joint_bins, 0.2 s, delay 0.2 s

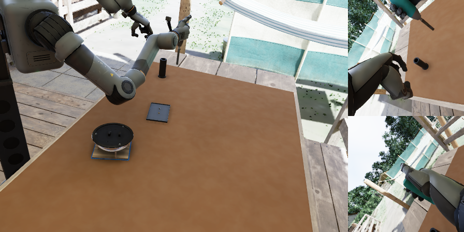R joints 33 29 -27 97 32 -21 102, 725 -46 1081, 32 95 -1, 95 -32 -2, 0, tips 71 93 78, 25 50 94, 6 41 87, -13 42 85. L joints 115 64 -119 118 63 -42 67, 609 107 984, 6 15 -99, -93 37 0, 17, tips 17 -23 108, 26 -69 109, 6 -44 75, -13 -40 67. Torso joints 611. Base. Camera -163 -1178 1478, 53 64 -55, 81 -58 10

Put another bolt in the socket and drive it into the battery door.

124 133 131 132 125 127 131 0 128 128 128 128 127 127 128 127 127 128 127 127 130 121 128 124 132 131 126 45 128 128 128 128 128 128 128 128 128 128 128 128 128 128 128 106
